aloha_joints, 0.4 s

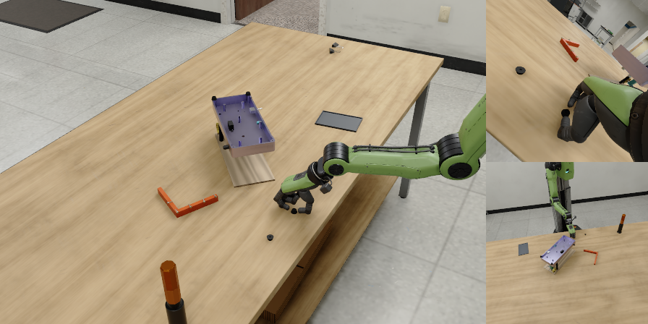R joints 12 11 77 -54 18, 555 -264 -2, -1 0 -100, 96 -28 -1, 13, tips 17 27 106, 17 66 108, 7 44 74, -10 40 66. Torso joints 761. Base. Camera 540 811 937, 11 -81 -58, -99 -11 -4
[0.211, 0.186, 1.351, -0.947, 0.307, 0.13, 0.017, 0.027, 0.106, 0.017, 0.066, 0.108, 0.007, 0.044, 0.074, -0.010, 0.040, 0.066, 0.761, 0.000, 0.000, 0.000]

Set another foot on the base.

[0.213, 0.185, 1.339, -0.936, 0.302, 0.13, 0.017, 0.027, 0.106, 0.017, 0.066, 0.108, 0.007, 0.044, 0.074, -0.010, 0.040, 0.066, 0.761, 0.000, 0.000, 0.000]
